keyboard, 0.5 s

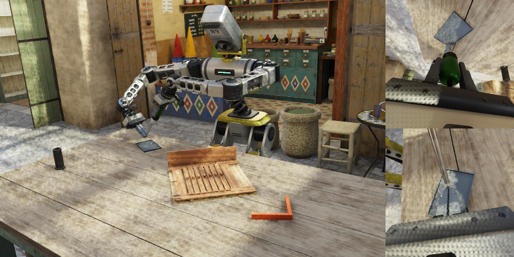R -291 615 1861, 56 71 -42, -60 0 -80, 2. L -205 483 1795, -47 81 36, -60 0 -80, 36. Base. Camera 677, -2 30 95, 100 6 0

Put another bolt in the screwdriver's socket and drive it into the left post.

R> r1 x1 L> a2 f2 w2 x10
